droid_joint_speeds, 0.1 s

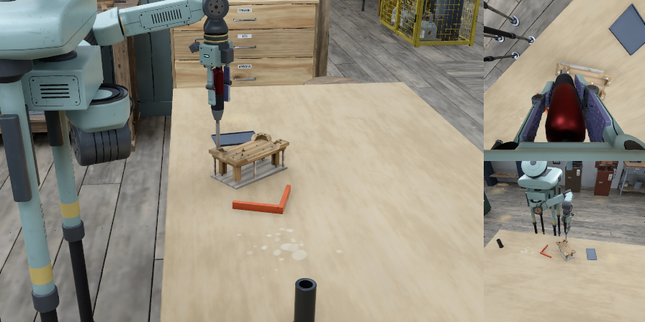R joints -113 111 74 104 66 100 -138, 476 377 240, 0 0 -100, 61 79 0, 35. Torso joints 617. Base. Camera 477 -1224 760, 4 91 -41, 100 -4 0

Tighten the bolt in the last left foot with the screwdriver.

[0.00, 0.00, 0.00, 0.00, 0.00, 0.00, 0.00, 1.00, 0.000, 0.000, 0.000, 0.00]
